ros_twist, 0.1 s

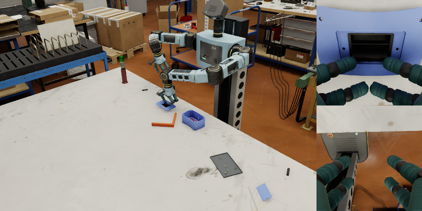R 341 -244 141, -26 1 -97, -2 -100 0, 50, tips 19 -33 131, 19 33 131, -19 32 131, -19 -33 131. L 459 -28 10, -8 0 -100, -3 -100 0, 30, tips 19 23 109, 19 -23 109, -19 -8 107, -19 9 107. Base. Camera 1436 1199 929, -50 -70 -51, -79 61 -6

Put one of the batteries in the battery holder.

right_twist: {linear: {x: 0.000, y: 0.000, z: 0.000}, angular: {x: 0.00, y: 0.00, z: 0.00}}
right_gripper: {position: 0.050}
right_thumb: {thumb_x: 0.000, thumb_y: 0.000, thumb_z: 0.000}
right_index: {index_x: 0.000, index_y: 0.000, index_z: 0.000}
right_middle: {middle_x: 0.000, middle_y: 0.000, middle_z: 0.000}
right_ring: {ring_x: 0.000, ring_y: 0.000, ring_z: 0.000}
left_twist: {linear: {x: 0.000, y: 0.000, z: 0.000}, angular: {x: 0.00, y: 0.00, z: 0.00}}
left_gripper: {position: 0.015}
left_thumb: {thumb_x: 0.000, thumb_y: 0.000, thumb_z: 0.000}
left_index: {index_x: 0.000, index_y: -0.015, index_z: 0.000}
left_middle: {middle_x: 0.000, middle_y: 0.000, middle_z: 0.000}
left_ring: {ring_x: 0.000, ring_y: 0.000, ring_z: 0.000}
cmd_vel: {linear: {x: 0.000, y: 0.000}, angular: {z: 0.00}}
